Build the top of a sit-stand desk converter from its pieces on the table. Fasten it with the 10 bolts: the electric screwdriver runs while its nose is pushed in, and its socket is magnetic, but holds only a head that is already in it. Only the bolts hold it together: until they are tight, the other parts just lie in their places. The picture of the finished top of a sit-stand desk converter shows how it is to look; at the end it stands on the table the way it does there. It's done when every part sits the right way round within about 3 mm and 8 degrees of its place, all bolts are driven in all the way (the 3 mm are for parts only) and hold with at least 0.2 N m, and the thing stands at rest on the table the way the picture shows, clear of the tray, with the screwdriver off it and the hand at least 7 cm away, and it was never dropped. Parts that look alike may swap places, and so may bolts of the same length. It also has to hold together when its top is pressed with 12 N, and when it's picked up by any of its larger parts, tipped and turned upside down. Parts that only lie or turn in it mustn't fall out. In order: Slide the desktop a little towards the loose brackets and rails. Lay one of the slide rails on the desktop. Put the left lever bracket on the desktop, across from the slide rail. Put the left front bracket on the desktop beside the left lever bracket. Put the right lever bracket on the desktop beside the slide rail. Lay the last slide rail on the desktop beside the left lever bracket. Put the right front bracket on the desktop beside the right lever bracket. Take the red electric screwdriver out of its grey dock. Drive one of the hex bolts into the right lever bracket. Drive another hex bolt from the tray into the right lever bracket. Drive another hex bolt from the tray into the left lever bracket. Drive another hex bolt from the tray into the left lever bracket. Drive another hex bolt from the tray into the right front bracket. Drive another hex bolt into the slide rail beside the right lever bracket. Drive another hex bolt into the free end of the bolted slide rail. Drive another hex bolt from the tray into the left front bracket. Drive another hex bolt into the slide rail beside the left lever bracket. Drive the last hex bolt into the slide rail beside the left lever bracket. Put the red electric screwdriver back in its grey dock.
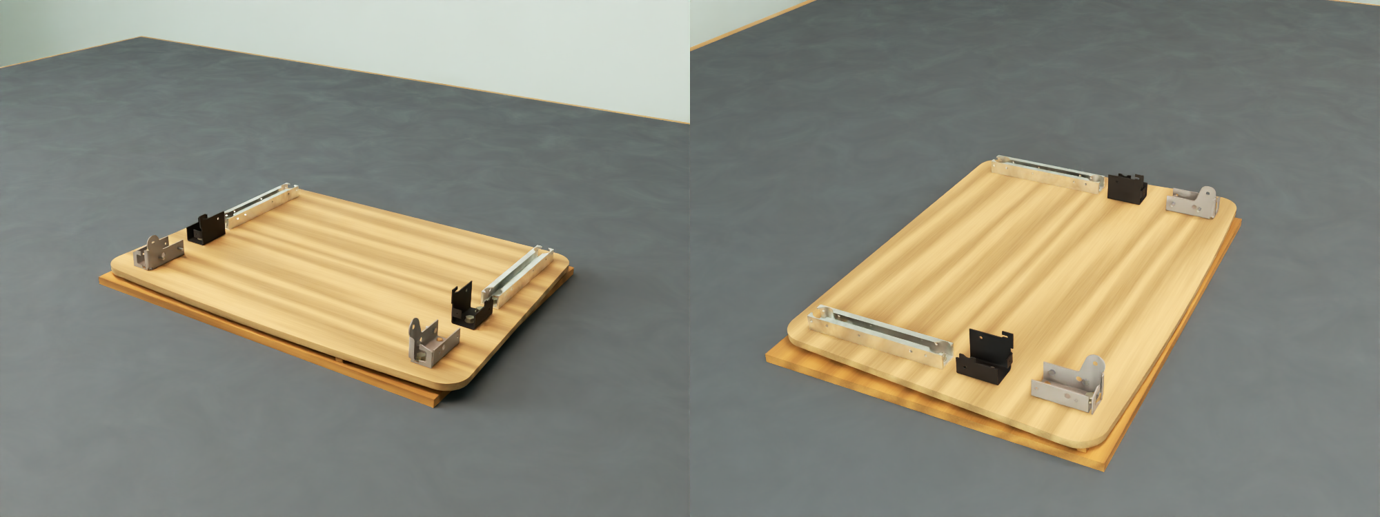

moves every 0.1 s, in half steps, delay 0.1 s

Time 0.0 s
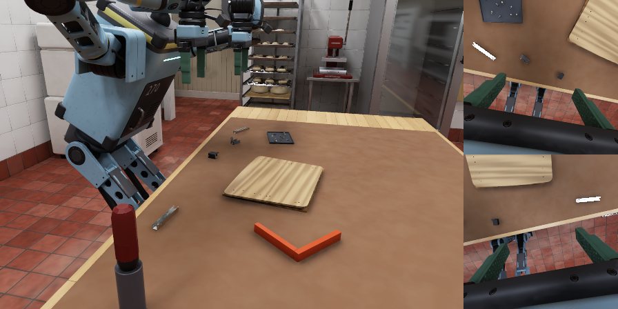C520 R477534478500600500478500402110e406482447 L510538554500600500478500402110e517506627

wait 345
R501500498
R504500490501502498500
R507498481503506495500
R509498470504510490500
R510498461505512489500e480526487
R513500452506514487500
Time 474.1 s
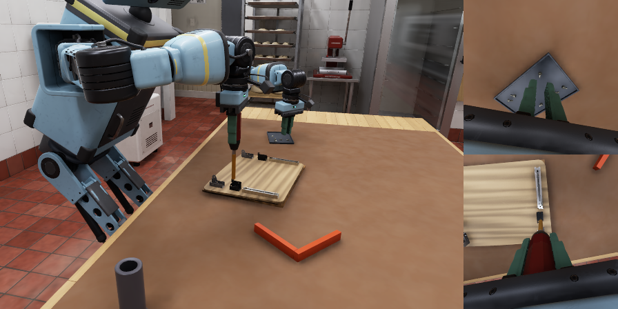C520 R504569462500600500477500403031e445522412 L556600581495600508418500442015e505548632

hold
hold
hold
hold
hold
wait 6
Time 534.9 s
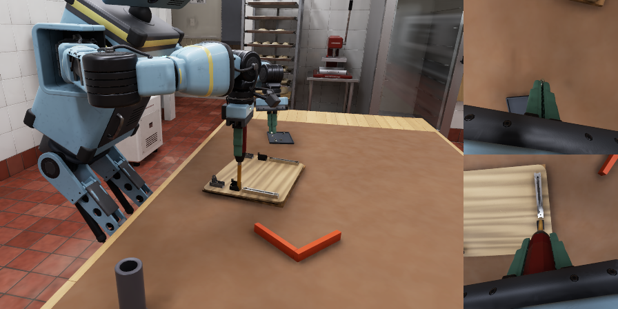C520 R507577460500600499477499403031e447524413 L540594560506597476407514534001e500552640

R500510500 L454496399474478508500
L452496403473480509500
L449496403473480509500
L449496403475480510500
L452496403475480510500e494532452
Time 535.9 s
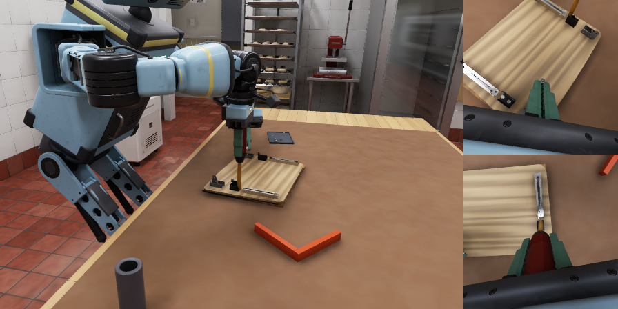C520 R507577460500600499477499403031e447524413 L514593507507577437400503492001e497571615

L493532458
L499534471497500501500
L503530480
L504522486
R500510500 L502512492
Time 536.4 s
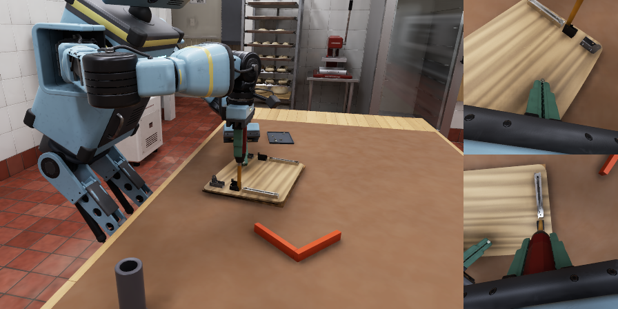C520 R507577460500600499477499403031e447525413 L512601496508574433401500489001e493577606

L500506496
hold
hold
hold
hold
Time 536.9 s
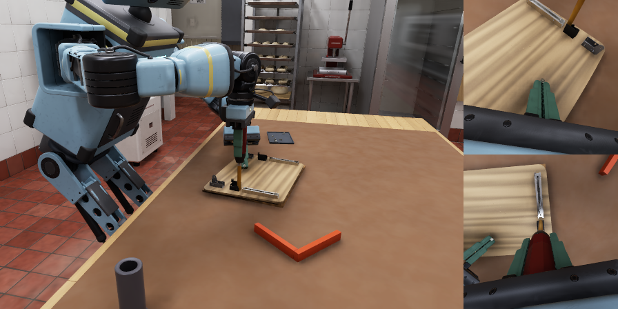C520 R507578460500600499477499403031e447525413 L512602495508574433401500488001e493577606

hold
hold
hold
hold
hold
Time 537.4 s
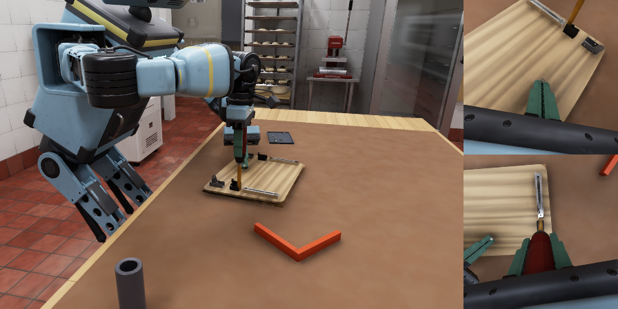C520 R507578460500600499477499403031e447525413 L512602495508574433401500488001e493577606

hold
hold
R501506498
R501504498
R498500499
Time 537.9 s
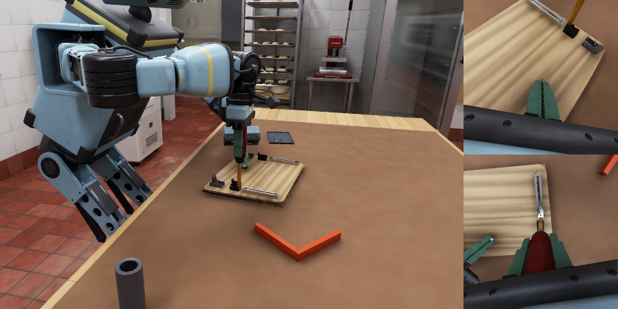C520 R507578460500600499477499403031e447525413 L512602495508574433401500488001e493577606

R498498499
R498498499
hold
hold
R500498500
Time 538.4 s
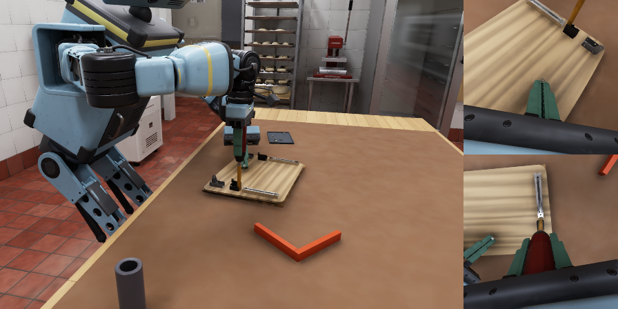C520 R507577460501600500477500403031e446524413 L512602495508574433401500489001e493577606

hold
hold
hold
hold
hold
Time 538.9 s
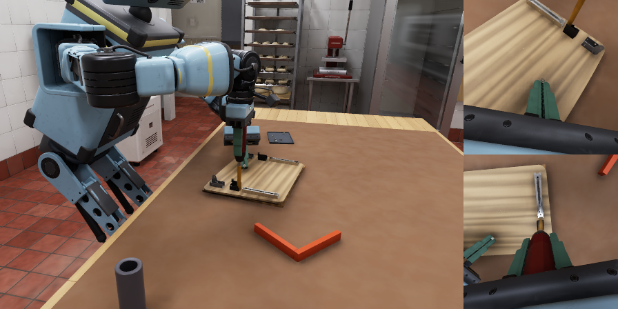C520 R507577460500600500477500403031e446524413 L512602495508574433401500489001e493577606

hold
hold
hold
hold
hold
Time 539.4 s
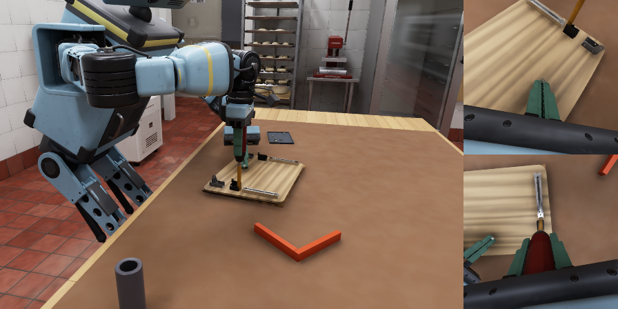C520 R507577460500600500477500403031e446524413 L512602495508574433401500489001e493577606

hold
hold
hold
hold
hold
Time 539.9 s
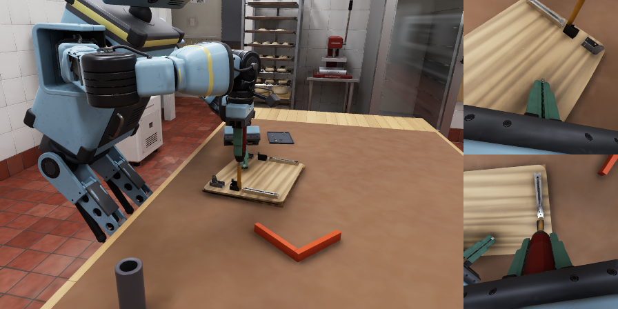C520 R507577460500600499477500403031e446524413 L512602495508574433401500489001e493577606

hold
hold
hold
hold
hold
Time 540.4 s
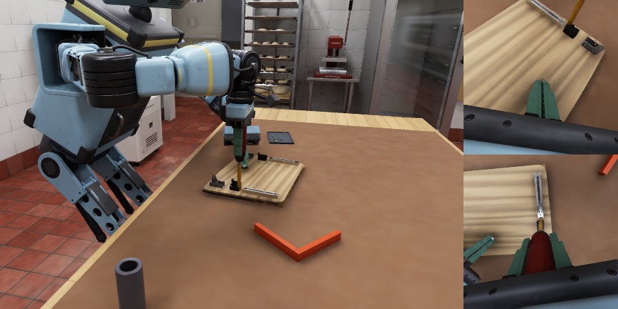C520 R507577460500600499477500403031e446524413 L512602495508574433401500489001e493577606

hold
hold
R500496500
R498492499
R496488500
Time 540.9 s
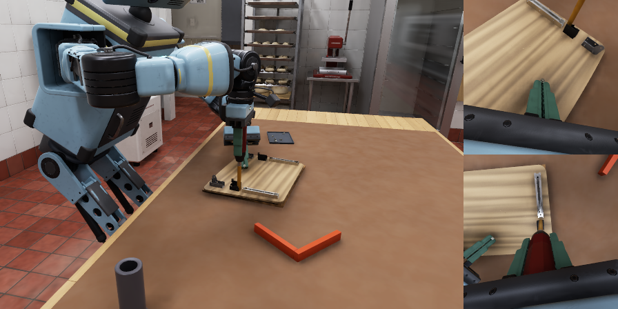C520 R507577460500600499477500403031e446524413 L512602495508574433401500489001e493577606

R492488502
R488492504
R487498506
R487502506
R489508503
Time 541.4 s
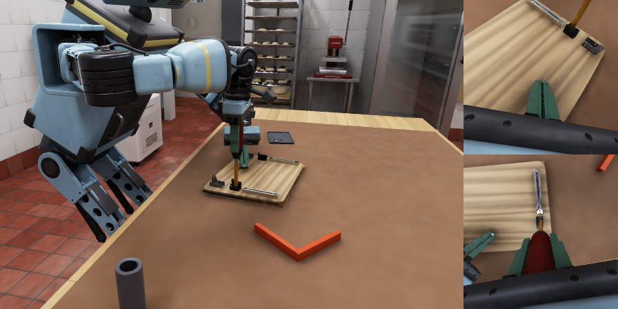C520 R505575461500600499477499403031e445524412 L512602495508574433401500489001e493577606

R495510501
R499512502
R500514500
R500514500
R500514500
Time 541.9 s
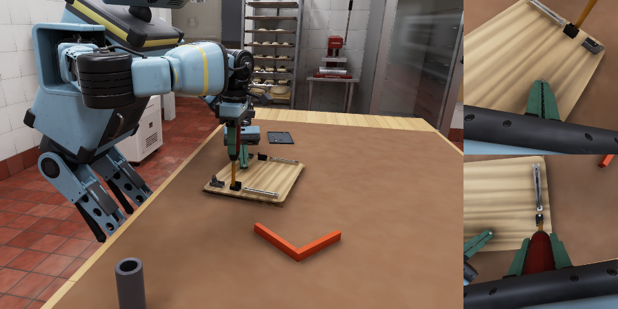C520 R503577461500600499477499403031e445525412 L512602495508574433401500488001e493577606

R501514498
R500512500
hold
R500510500
R501510498
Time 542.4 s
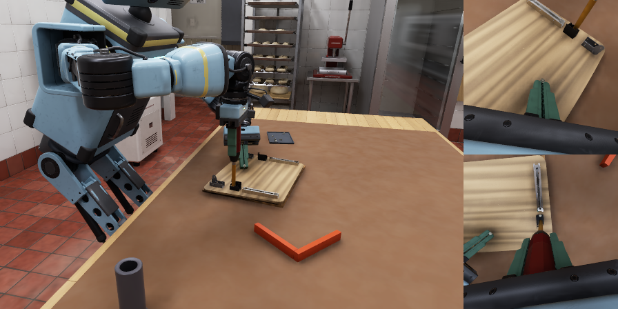C520 R504577462500600499477499403031e445525412 L512602495508574433401500488001e493577606

Re500496500
hold
hold
hold
hold
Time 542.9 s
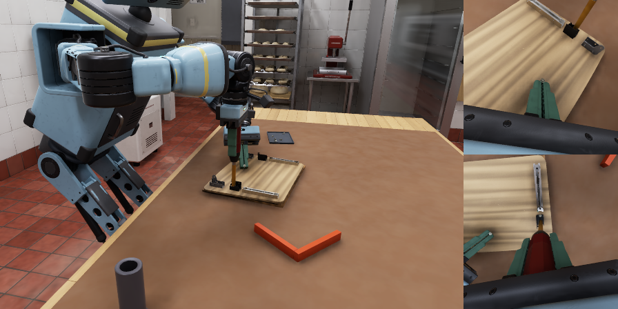C520 R504578462500600499477499403031e445524412 L512602495508574433401500488001e493577606

hold
hold
hold
hold
hold
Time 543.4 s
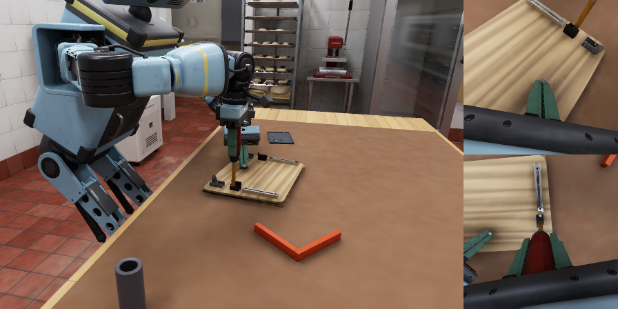C520 R504578462500600499477499403031e445524412 L512602495508574433401500488001e493577606

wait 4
R499504497
R499500497
R501498498
R500498500
hold
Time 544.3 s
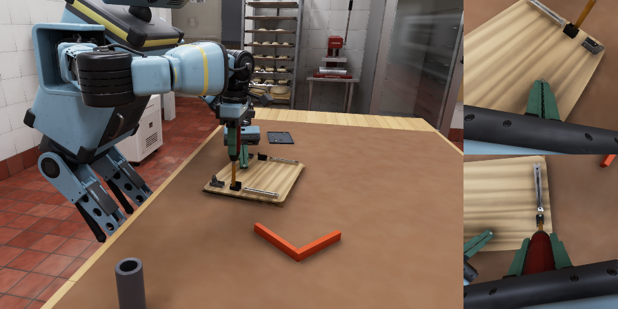C520 R504577462500600500477500403031e445524412 L512602495508574433401500489001e493577606

R498498499
hold
hold
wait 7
R500494500
R500488500
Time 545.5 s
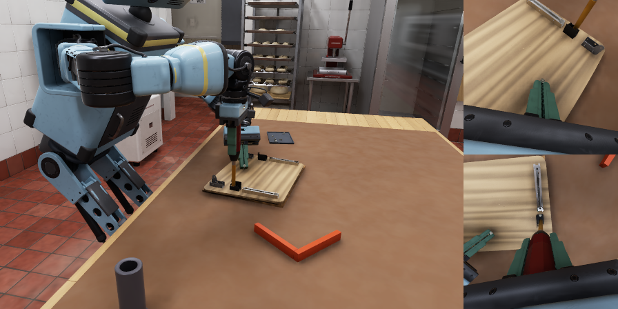C520 R504577462501600500477500403031e445524412 L512602495508574433401500489001e493577606

R501476498
R502466501
R502456508502498501500
R504448521505494499500 L501500503
R509446543508488498500 L499490509
